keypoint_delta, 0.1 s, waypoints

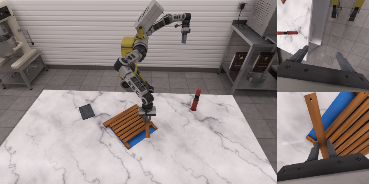R 47 906 743, 0 100 0, -100 0 -4, 26. L 401 640 1431, -4 93 -37, 7 37 93, 94. Base. Camera 987, -1 65 76, 100 1 0

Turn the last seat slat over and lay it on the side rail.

R531492537491501517508500485 L504572483496490419499440461 B500500500
